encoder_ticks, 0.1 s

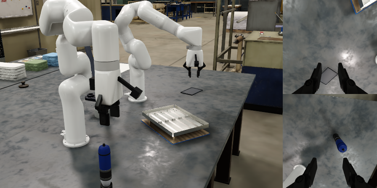R joints 2 -2 -38 105 -1 77 -41, 441 -612 1073, 0 0 -100, 9 -100 0, 62. L joints -58 -25 43 140 20 61 -94, 419 402 960, 0 0 -100, -92 -40 0, 40. Camera 911 -1338 1432, -42 85 -32, 90 44 -1
2070,2028,1617,3237,2036,2919,1585,62,1383,1759,2542,3636,2272,2741,976,40

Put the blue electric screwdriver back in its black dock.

done
